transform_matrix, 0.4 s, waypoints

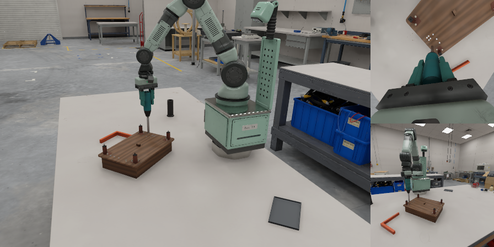R 371 -191 228, 0 0 -100, 98 19 0, 36. Camera 673 1123 659, -33 -87 -37, -94 35 1
matrix: -0.193 0.981 -0.004 0.371 0.981 0.193 0.001 -0.191 0.002 -0.003 -1.000 0.228; gripper: 0.036

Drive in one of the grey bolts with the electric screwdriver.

matrix: -0.193 0.981 0.001 0.371 0.981 0.193 0.001 -0.191 0.001 0.001 -1.000 0.226; gripper: 0.000
